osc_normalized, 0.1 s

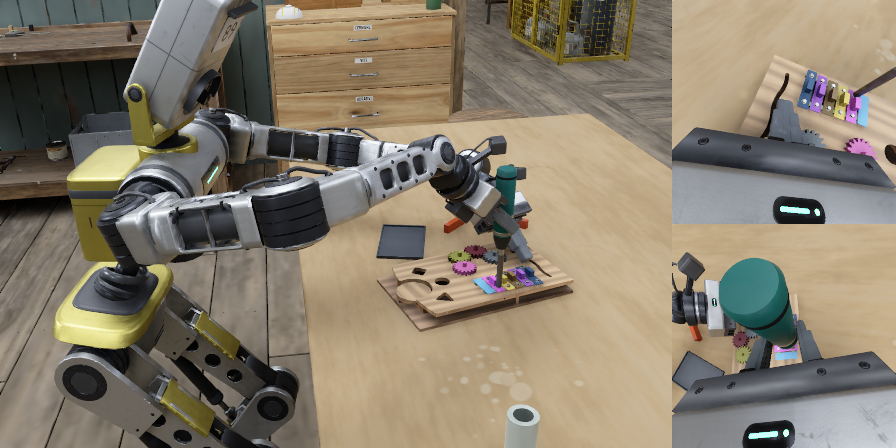R 622 -45 165, 62 36 -70, 50 -87 0, 33. L 683 61 43, 44 -64 -63, -82 -57 0, 0. Base. Camera 447 -1137 691, -9 90 -43, 100 8 -4

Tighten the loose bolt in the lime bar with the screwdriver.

[-0.001, 0.000, -0.007, 0.000, 0.000, 0.000, 0.97, 0.000, 0.000, 0.000, 0.000, 0.000, 0.000, 1.00, 0.000, 0.000, 0.000]
